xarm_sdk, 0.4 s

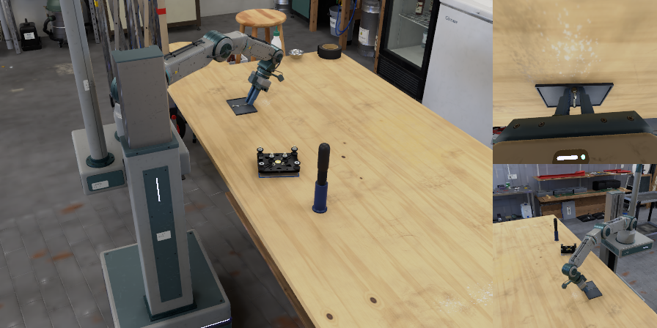R 353 -529 20, -3 49 -87, -100 -6 0, 17. Base. Camera -1564 210 1006, 79 -30 -54, -36 -93 -1
arm.set_servo_cartesian([353.0, -528.7, 20.4, 179.8, 29.7, -86.6])
arm.set_gripper_position(128)
base.move(0.0, 0.0, 0.0)

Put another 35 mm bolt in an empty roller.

arm.set_servo_cartesian([353.1, -528.5, 19.6, 179.8, 29.7, -86.6])
arm.set_gripper_position(0)
